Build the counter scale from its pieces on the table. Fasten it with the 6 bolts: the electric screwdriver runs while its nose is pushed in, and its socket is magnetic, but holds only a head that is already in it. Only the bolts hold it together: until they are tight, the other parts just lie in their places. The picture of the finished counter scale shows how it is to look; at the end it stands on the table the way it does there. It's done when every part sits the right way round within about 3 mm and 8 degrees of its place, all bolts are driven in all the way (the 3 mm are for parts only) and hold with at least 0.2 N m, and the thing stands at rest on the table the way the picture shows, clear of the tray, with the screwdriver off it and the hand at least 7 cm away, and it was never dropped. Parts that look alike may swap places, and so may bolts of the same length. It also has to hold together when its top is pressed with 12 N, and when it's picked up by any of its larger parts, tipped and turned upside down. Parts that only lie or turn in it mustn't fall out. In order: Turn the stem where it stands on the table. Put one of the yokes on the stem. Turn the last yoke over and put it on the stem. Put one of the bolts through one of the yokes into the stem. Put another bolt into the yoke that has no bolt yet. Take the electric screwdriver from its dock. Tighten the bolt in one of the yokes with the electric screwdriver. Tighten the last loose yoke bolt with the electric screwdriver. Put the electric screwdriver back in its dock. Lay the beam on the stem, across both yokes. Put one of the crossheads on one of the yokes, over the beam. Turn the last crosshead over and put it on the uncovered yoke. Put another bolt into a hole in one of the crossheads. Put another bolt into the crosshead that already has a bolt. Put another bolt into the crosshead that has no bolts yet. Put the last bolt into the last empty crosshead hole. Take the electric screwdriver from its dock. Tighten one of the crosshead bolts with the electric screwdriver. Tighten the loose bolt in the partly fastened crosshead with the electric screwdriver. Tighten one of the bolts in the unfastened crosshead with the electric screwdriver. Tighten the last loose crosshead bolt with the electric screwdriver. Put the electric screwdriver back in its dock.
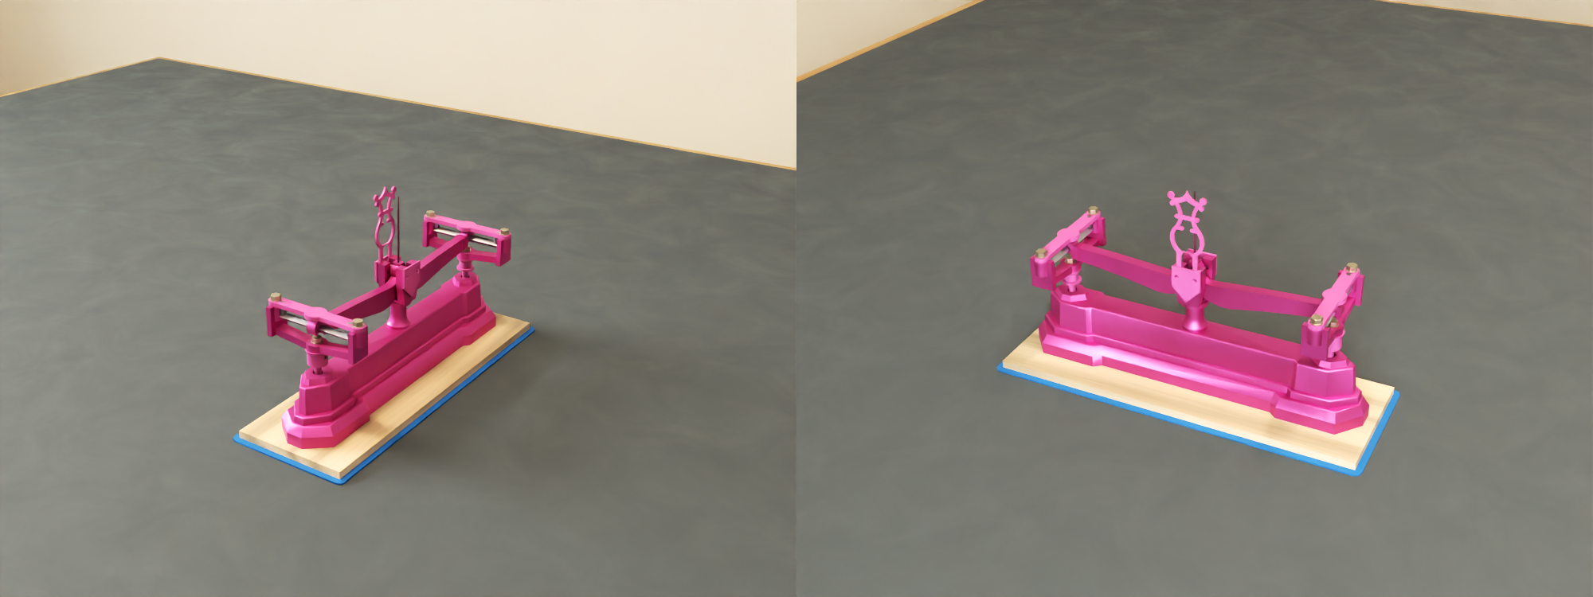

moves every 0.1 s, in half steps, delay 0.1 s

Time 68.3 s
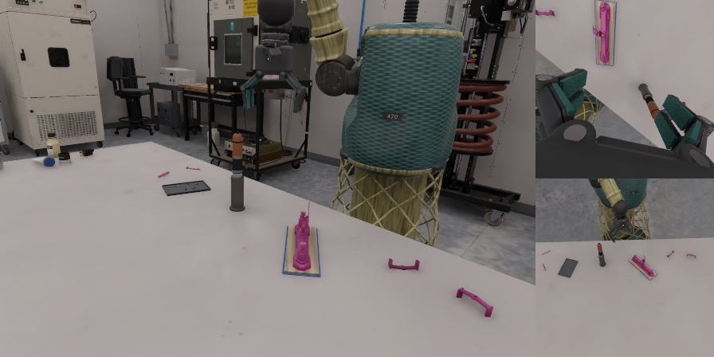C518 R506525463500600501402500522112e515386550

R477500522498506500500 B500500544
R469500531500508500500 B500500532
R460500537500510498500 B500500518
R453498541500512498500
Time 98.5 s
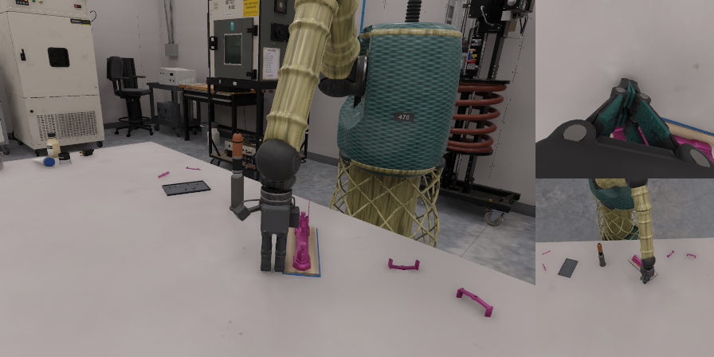C518 R503600416499600500498500600000e532437467

R540500486500474498500
R539500490500474498500
R537500493501476498500
R538502495501476498500
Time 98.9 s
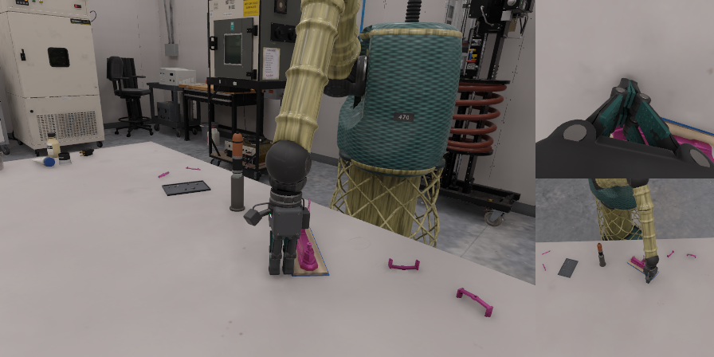C518 R509600413498600500480500598000e534437467

R540502494501476496500
R540502496501476496500
R539502498500474498500
R539502500500474498500
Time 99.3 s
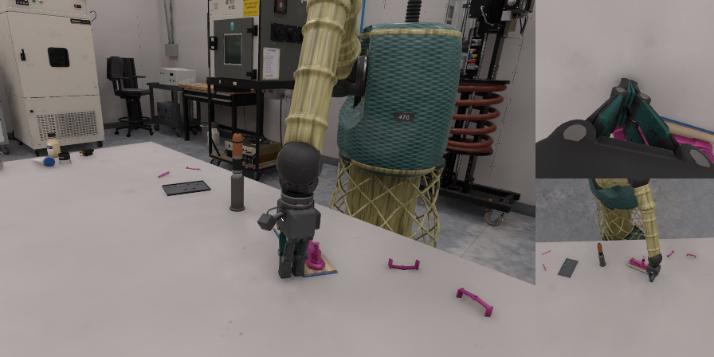C518 R514600411498600500463500593000e535437466

R542502502501476496500
R540502504501476496500
R538502505501476498500
R539502507501476498500
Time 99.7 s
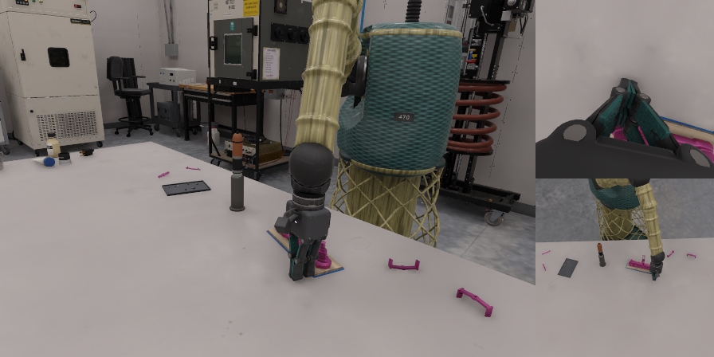C518 R520600410498600499446500584000e536436467

R539502509501474498500
R540502511503476497500
R538502513503476495500
R538502513501476496500
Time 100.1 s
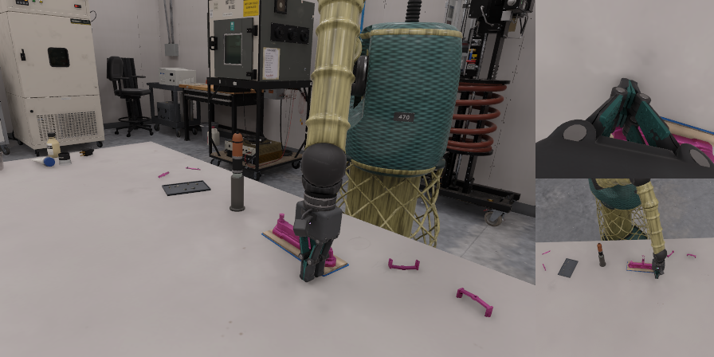C518 R526600411498600499432499573000e537435467

R537502515501476498500
R537502517503476497500
R537502517503476497500
R534500518503476497500e491496504
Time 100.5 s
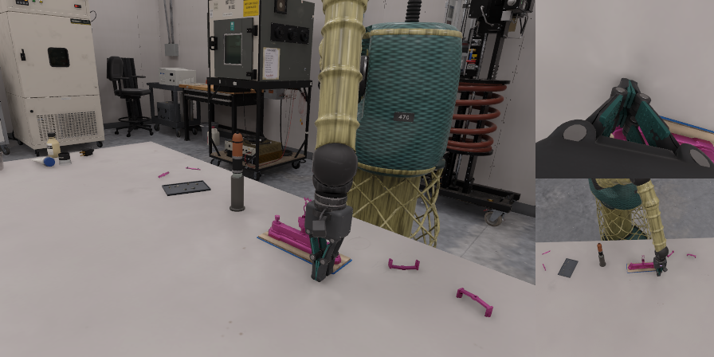C518 R531600412499600499420499559000e538434467

R534500520501476498500
R530500519501478498500
R527500516503480497500
R519496510503486497500
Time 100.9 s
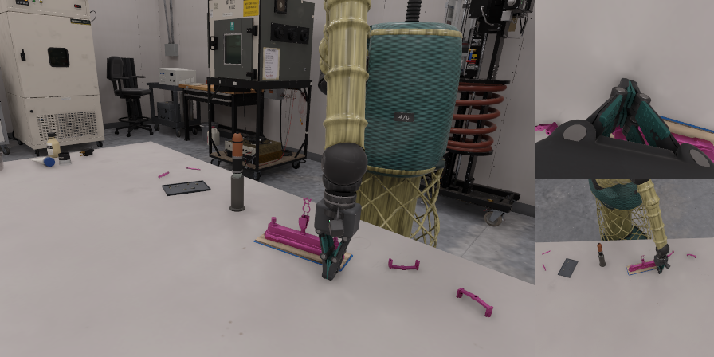C518 R536600414499600498411499545000e538434468

R513490503503492497500
R508480498501496498500
R506470499
R500472498
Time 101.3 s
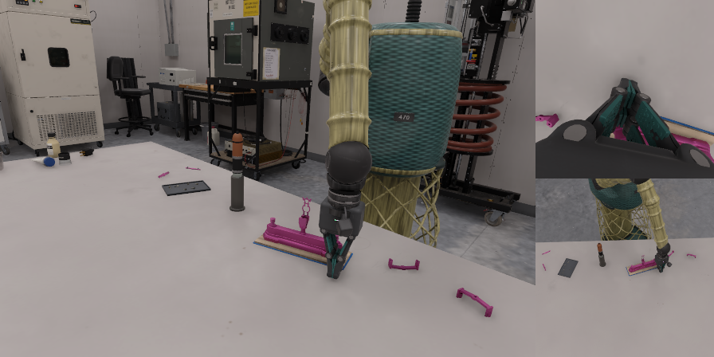C518 R537597414499600499408499539000e537431470

R497482497
R498492499
hold
hold
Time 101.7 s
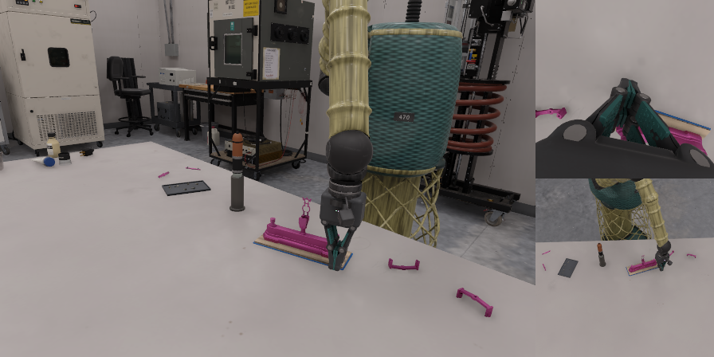C518 R537594414500600500408500539000e536430471

hold
hold
hold
hold
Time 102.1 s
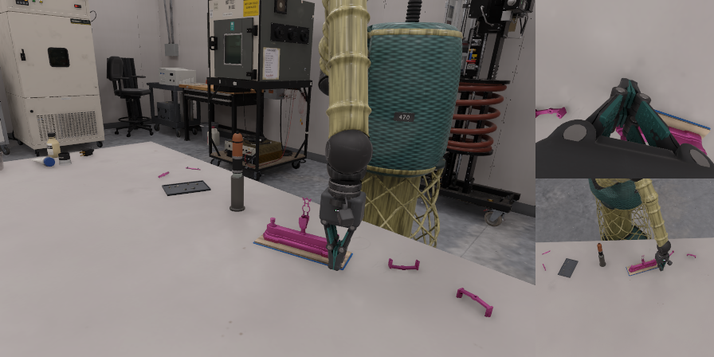C518 R537594414500600500408500539000e536430471

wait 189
R504498499
R514496499500498500500
R527492499500494500514
R542486502500490498510
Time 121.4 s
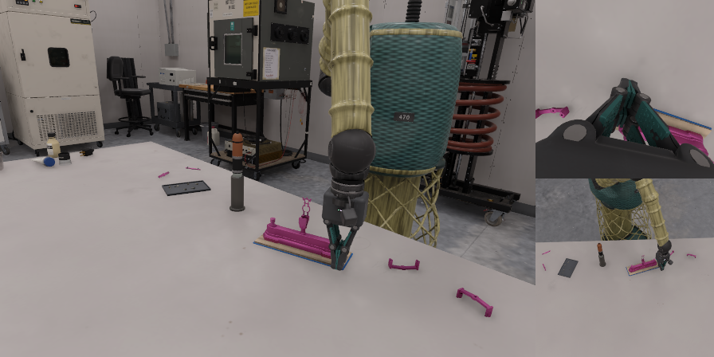C518 R540593414500600500407500537000e538429471

R554482501500486498530
R562484501498484499500
R563488503500484498540
R557492504500482498527
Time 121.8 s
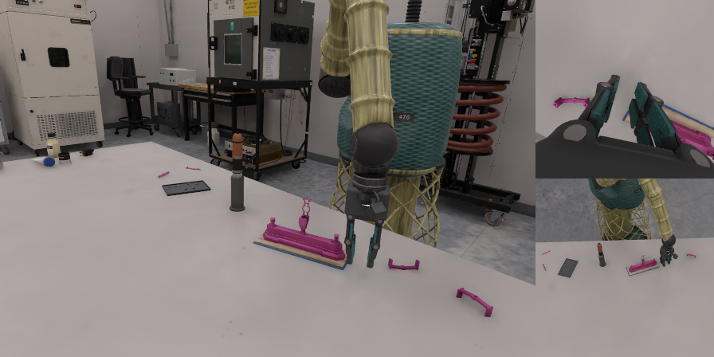C518 R553590414501600499404501526051e544426472

R553494505500482498522
R560498508500482500500
R566502510500480502508
R567510512500480502500e537506493
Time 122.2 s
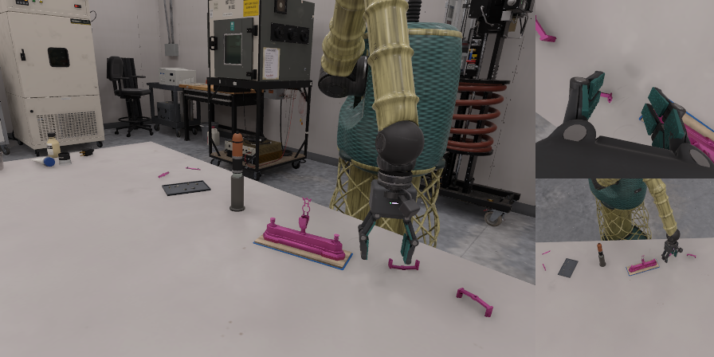C518 R566589416501600499401501512080e552426472

R557518512502484501500
R542522510502488501500
R526522506500492500500
R514516505
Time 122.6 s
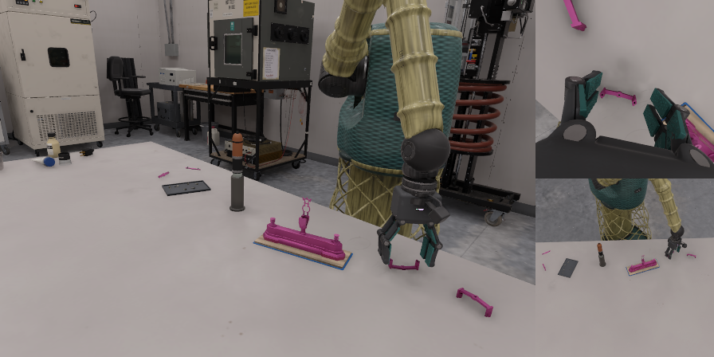C518 R576594418500600500400500502079e558429470

R502510501
R498504500500500500500
R500502500
hold
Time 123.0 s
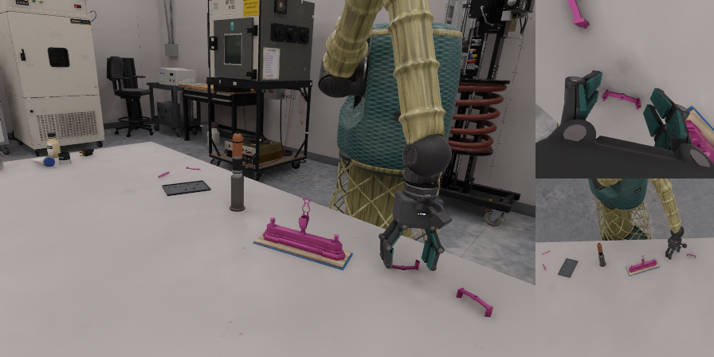C518 R576595418500600500400500502079e559430469

hold
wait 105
R500502500
R500506500
R500510500
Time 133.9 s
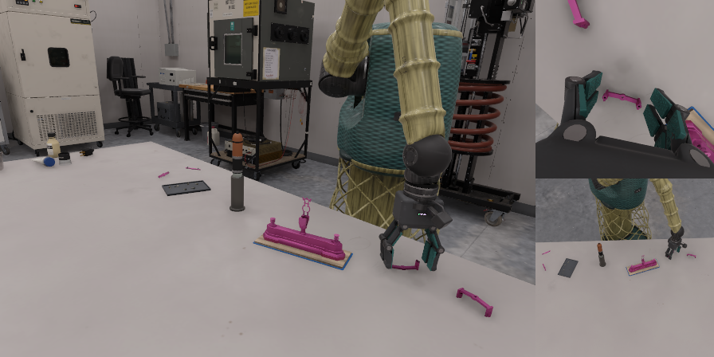C518 R576596418500600500400500502079e559430469

R500510500
R500510500
R500510502
hold
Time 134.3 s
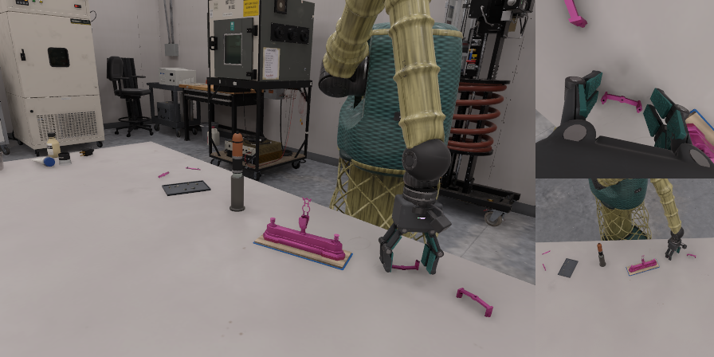C518 R576598418500600500400500502079e559432467

R498502500
hold
R500500500500500500482
hold
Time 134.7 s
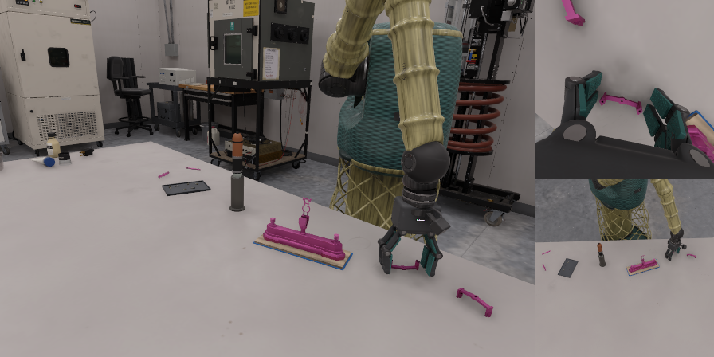C518 R576598418500600500400500502079e559432467

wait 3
R500500500500500500494
hold
R500498500
R500494500
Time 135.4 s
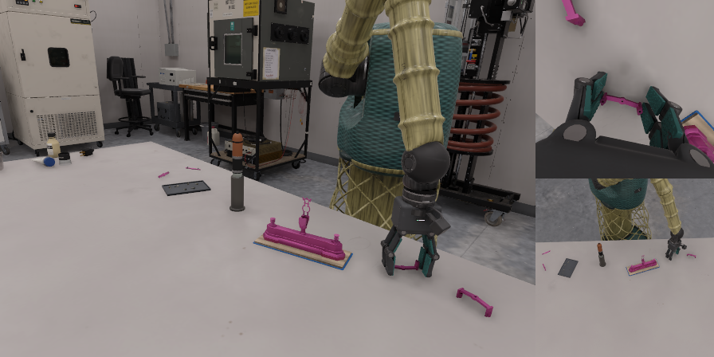C518 R576598418500600500400500502066e559432467

R502488500
R502484500
R500480500
R500480500
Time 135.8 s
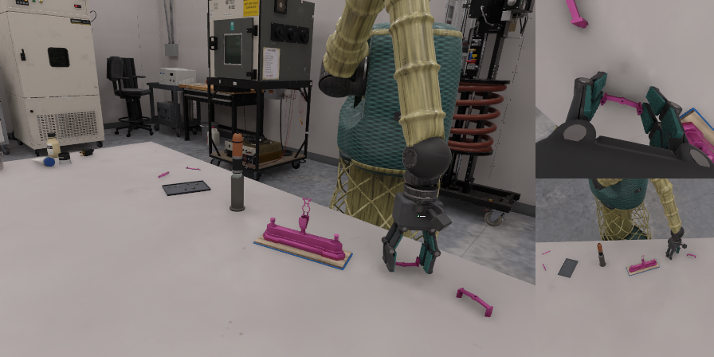C518 R576595418500600500400500502066e559430469

R500484502
R500492502
hold
hold
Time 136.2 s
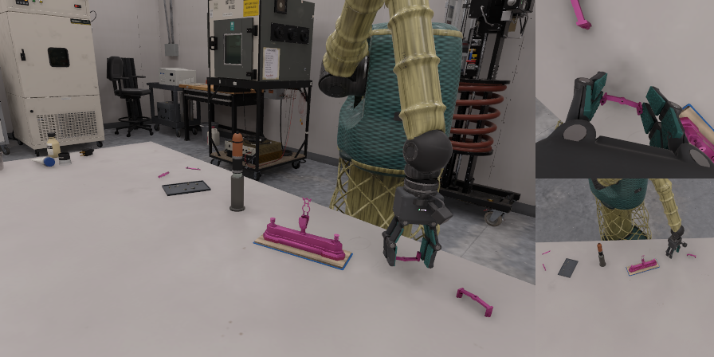C518 R576593418500600500400500502066e558428470

R500498500
hold
hold
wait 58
R498498500500496500500
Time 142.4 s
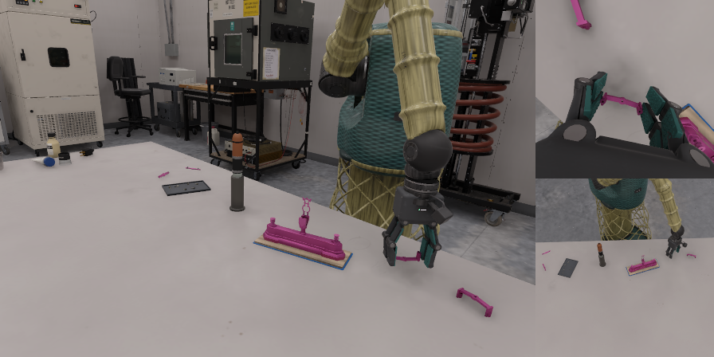C518 R576593418500600500400500502066e558428470

R492492502500490500500
R481484505500482502500
R469476508501468504500
R459468508501456504500
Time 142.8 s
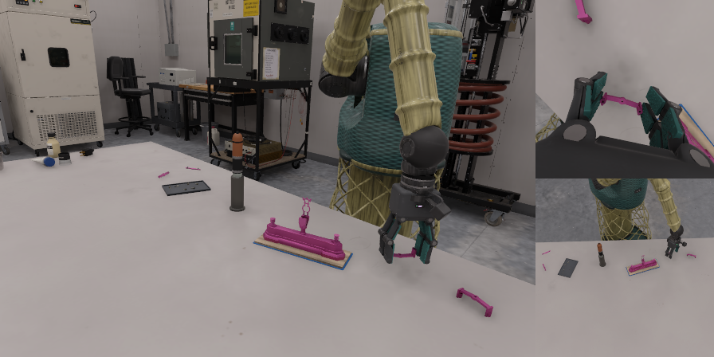C518 R572590419498600500401499486066e554426472

R449462511500448502500
R442462515502444501500
R440464517502442501500
R441468519502442501500
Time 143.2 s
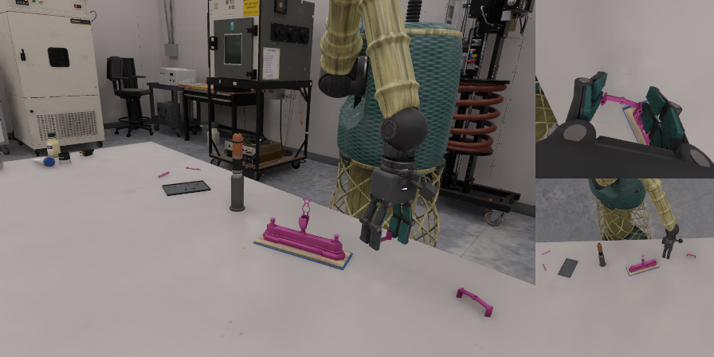C518 R559582422497600500415498447066e537420478

R441474521504442499500
R442482523503446497500
R443490521503454495500e397512532
R455500518503462495500
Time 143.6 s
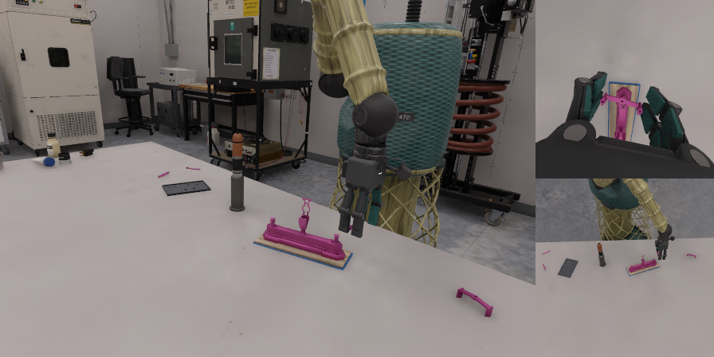C518 R546577427499600501444500417066e515420486

R472510513503476497500
R485514508501488498500
R497512503
R500508502500498500500
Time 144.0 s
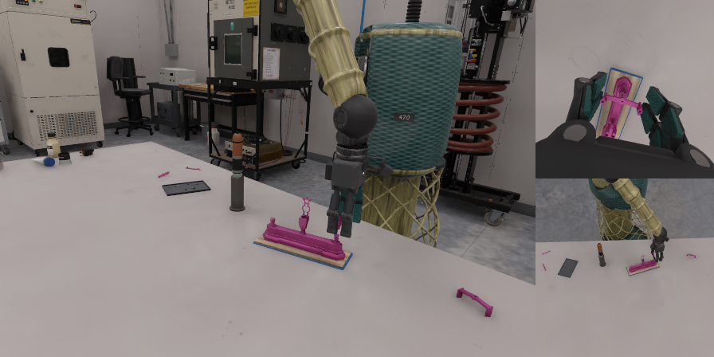C518 R542580429502600502455503411066e506424487

hold
R502500500
hold
hold
hold
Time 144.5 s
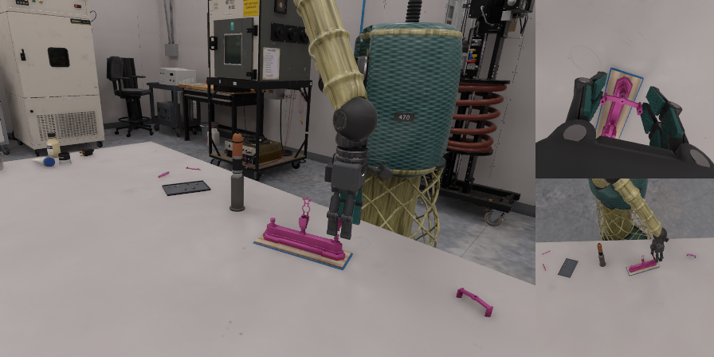C518 R542580429501600502455503411066e507424487

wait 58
R502502500
hold
R500504500
R500506502
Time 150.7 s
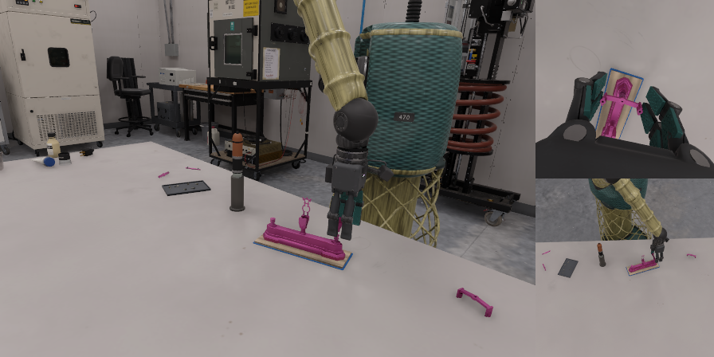C518 R542581429501600502455503411066e507424486

R500508502
R502508501
R502506500
R500504500
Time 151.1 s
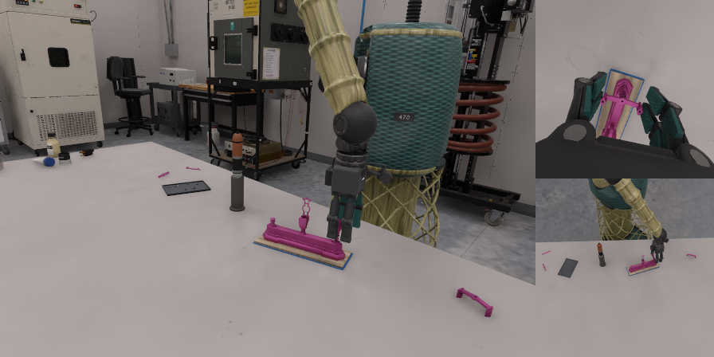C518 R543583429501600502455503411066e508425485

hold
hold
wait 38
R502502501
hold
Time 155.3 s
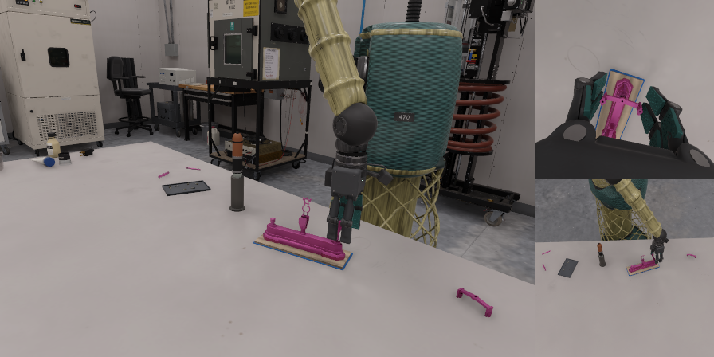C518 R543583429501600502455503411066e508425485

R500502500
hold
hold
hold
hold
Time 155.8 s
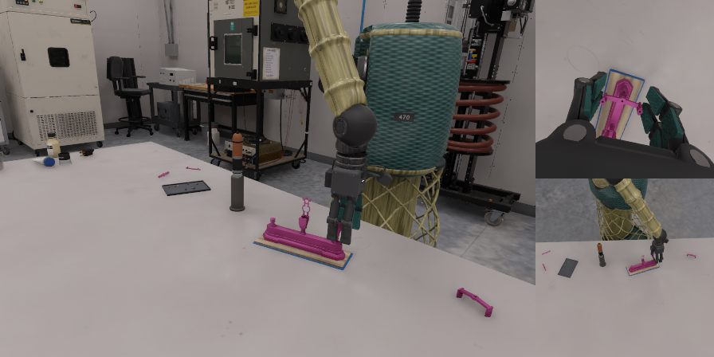C518 R543584429501600502455503411066e508425484

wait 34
R500500500500502500514
R500500500500502500513
hold
hold
hold
